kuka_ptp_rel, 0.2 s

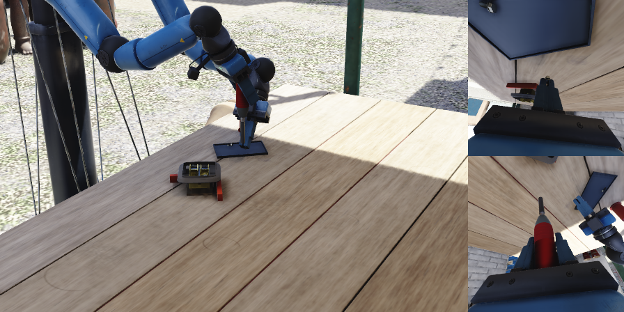R joints 3 42 76 26 -101 -52, 704 -149 237, 25 41 -88, -85 53 1, 38. L joints -12 29 60 38 -75 -72, 622 -37 55, 11 -63 -77, 98 19 -1, 3. Torso joints 660. Base. Camera 1514 -1475 740, -50 77 -39, 84 54 -2

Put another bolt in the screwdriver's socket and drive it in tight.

R: GRIP(28.0)
L: PTP_REL {A1 0.28, A2 -0.52, A3 -0.99, A4 4.46, A5 3.35, A6 9.93}
L: GRIP(0.0)
